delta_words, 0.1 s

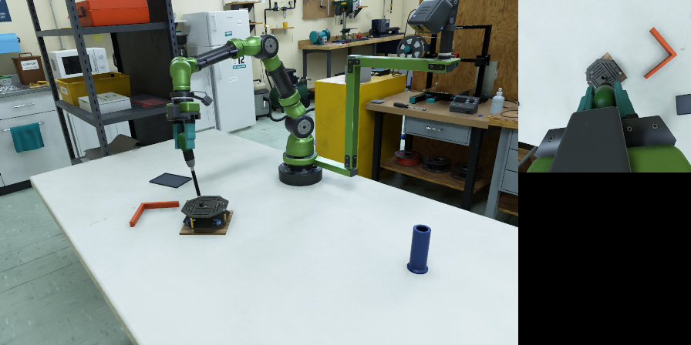R -241 333 1048, -3 96 -28, -81 14 57, 36. Camera 590, -2 38 92, 100 6 0

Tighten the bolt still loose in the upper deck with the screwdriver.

R left 21 down 1 away 11 tipaway 3 ccw 1 tipleft 7 close 36
